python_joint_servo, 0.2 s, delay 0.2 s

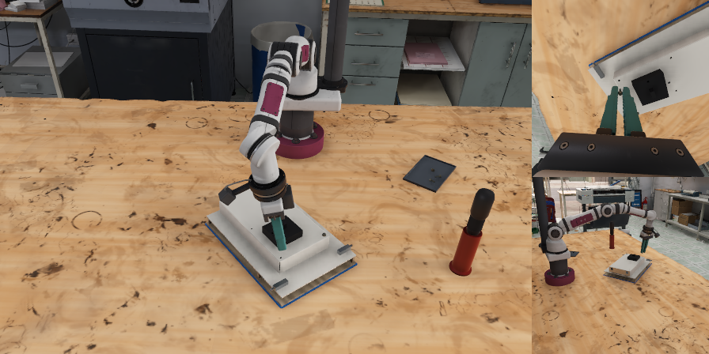R joints 9 64 41 -19 95 -135, 543 -40 108, -5 18 -98, -99 -10 3, 8. Camera 1276 -46 815, -80 -3 -60, -4 100 0
arm.servo_j([0.148, 1.122, 0.717, -0.324, 1.651, -2.356])
arm.gripper.move(0.008)

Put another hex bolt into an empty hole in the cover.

arm.servo_j([0.153, 1.159, 0.704, -0.309, 1.618, -2.346])
arm.gripper.move(0.006)
